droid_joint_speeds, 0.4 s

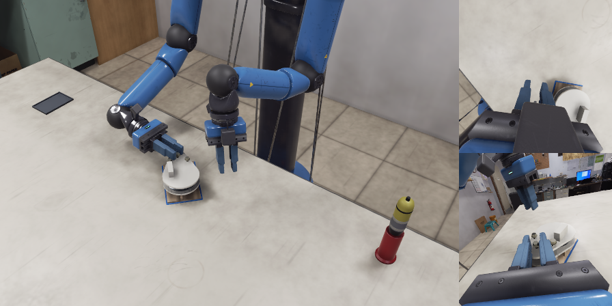R joints 0 10 61 84 -88 69, 470 5 67, 0 99 -11, 100 0 2, 19. L joints -13 2 113 -14 -107 57, 463 180 102, 17 20 -96, 75 -66 0, 22. Torso joints 677. Base. Camera 1096 659 818, -61 -46 -65, -60 80 0

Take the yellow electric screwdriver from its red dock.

[0.00, -0.01, 0.03, 0.00, 0.00, 0.02, 0.79, 0.00, 0.00, 0.00, 0.00, 0.00, 0.00, 0.77, 0.000, 0.000, 0.000, 0.000]
